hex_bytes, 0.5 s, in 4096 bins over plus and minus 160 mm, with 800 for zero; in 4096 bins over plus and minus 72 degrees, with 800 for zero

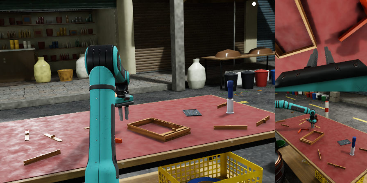R -99 463 1677, 1 100 0, -83 1 -55, 24. Base. Camera 532, -1 19 98, 100 5 0

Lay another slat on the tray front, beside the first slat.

2ECA868717F8808830C92800800800
